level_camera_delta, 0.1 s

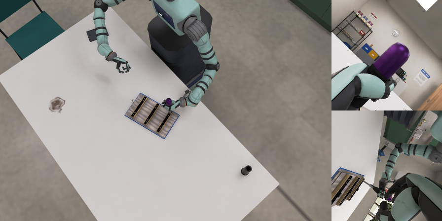R -341 1731 893, 19 32 -93, 98 0 20, 2, tips 15 28 91, 15 51 92, 5 36 62. L -104 1728 692, -92 -11 37, 37 8 93, 0, tips 30 -53 87, 16 -28 65, 5 -26 63. Base. Camera 1909, -4 94 34, 100 5 0

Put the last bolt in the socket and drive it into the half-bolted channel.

R500500499500500500499t500501500i500500500m500500500 L500503500501500502500t498490493i501491476m500487484 B500500500
